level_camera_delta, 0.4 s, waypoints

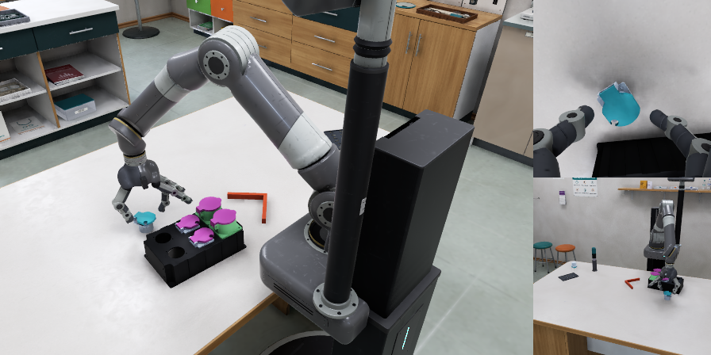R -349 844 1036, 1 100 0, 87 0 50, 74, tips 0 -50 176, 30 125 157, 0 48 178, -30 124 157. Base. Camera 915, 1 57 82, 100 -1 0

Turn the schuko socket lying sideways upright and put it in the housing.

R500518500500500500501t500499500i500500500m500500500r500500500 B500500500
